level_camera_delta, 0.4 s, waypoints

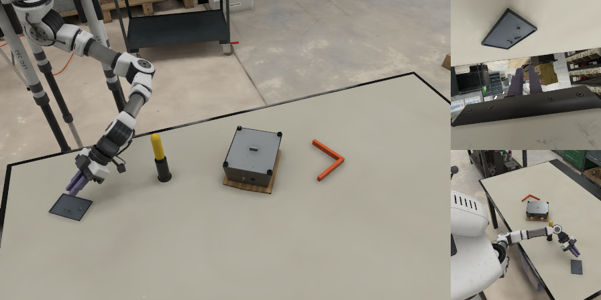R -495 856 683, -67 54 -51, 61 0 -79, 13. Base. Camera 954, -3 72 70, 100 4 0

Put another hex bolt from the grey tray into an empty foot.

R501580499500498500500
